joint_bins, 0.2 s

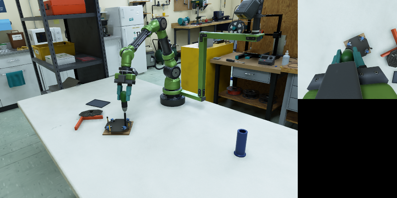R joints 10 12 23 106 -12 50 -35, 439 99 191, 31 16 -94, 53 -85 3, 36. Camera 946 965 590, -56 -73 -38, -77 63 -6

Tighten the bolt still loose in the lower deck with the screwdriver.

128 128 128 128 128 128 128 0
